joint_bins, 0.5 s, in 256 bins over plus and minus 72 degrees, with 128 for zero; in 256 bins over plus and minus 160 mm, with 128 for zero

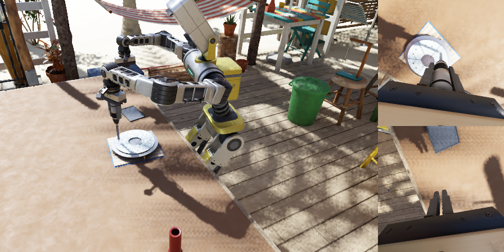R joints 89 78 -81 107 -88 98 -73, 389 -390 158, 0 0 -100, 98 20 0, 7. L joints 107 26 -101 85 -74 88 -84, 485 103 193, 0 0 -100, 62 -78 0, 33. Torso joints 332. Base. Camera 498 1232 873, -25 -79 -55, -96 28 4

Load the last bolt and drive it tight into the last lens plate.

128 128 128 128 128 128 128 20 128 128 128 129 128 127 129 54 128 128 128 128
